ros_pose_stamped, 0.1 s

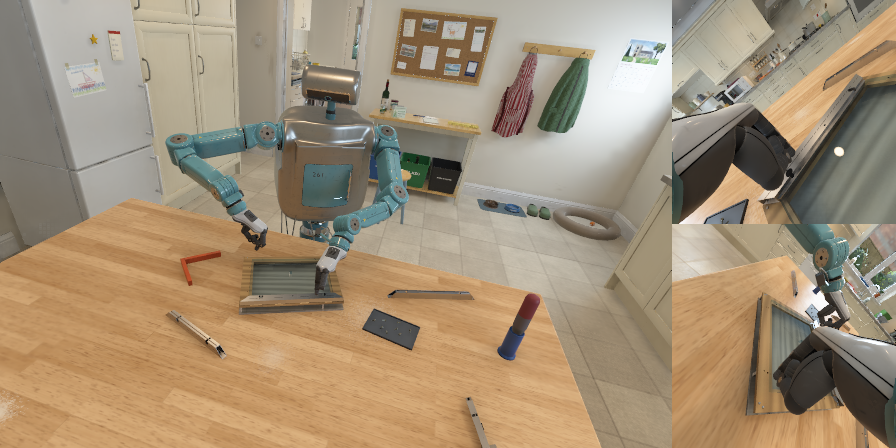R 420 -300 841, 0 -1 -100, 57 82 0, 0, tips 21 44 80, 17 48 124, 6 44 74. L 649 -133 827, 24 -24 -94, -82 46 -33, 0, tips 21 -44 80, 17 -47 124, 7 -44 74. Base. Camera 1419 -347 1501, -83 27 -48, 25 96 10
right_pose: {position: {x: 0.4199, y: -0.3000, z: 0.8414}, orientation: {x: 0.297, y: 0.955, z: -0.003, w: 0.002}}
right_gripper: {position: 0.0000}
right_thumb: {thumb_x: 0.0209, thumb_y: 0.0442, thumb_z: 0.0802}
right_index: {index_x: 0.0173, index_y: 0.0481, index_z: 0.1243}
right_middle: {middle_x: 0.0060, middle_y: 0.0436, middle_z: 0.0741}
left_pose: {position: {x: 0.6490, y: -0.1334, z: 0.8272}, orientation: {x: -0.492, y: 0.853, z: -0.167, w: 0.045}}
left_gripper: {position: 0.0000}
left_thumb: {thumb_x: 0.0210, thumb_y: -0.0441, thumb_z: 0.0803}
left_index: {index_x: 0.0175, index_y: -0.0469, index_z: 0.1242}
left_middle: {middle_x: 0.0066, middle_y: -0.0437, middle_z: 0.0744}
base: {forward: 0.0000, left: 0.0000, turn_left: 0.000}

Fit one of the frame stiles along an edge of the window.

right_pose: {position: {x: 0.4200, y: -0.3000, z: 0.8415}, orientation: {x: 0.297, y: 0.955, z: -0.003, w: 0.002}}
right_thumb: {thumb_x: 0.0209, thumb_y: 0.0441, thumb_z: 0.0801}
right_index: {index_x: 0.0173, index_y: 0.0482, index_z: 0.1243}
right_middle: {middle_x: 0.0060, middle_y: 0.0439, middle_z: 0.0739}
left_pose: {position: {x: 0.6489, y: -0.1334, z: 0.8212}, orientation: {x: -0.492, y: 0.853, z: -0.168, w: 0.045}}
left_thumb: {thumb_x: 0.0210, thumb_y: -0.0443, thumb_z: 0.0802}
left_index: {index_x: 0.0175, index_y: -0.0483, index_z: 0.1247}
left_middle: {middle_x: 0.0066, middle_y: -0.0438, middle_z: 0.0737}
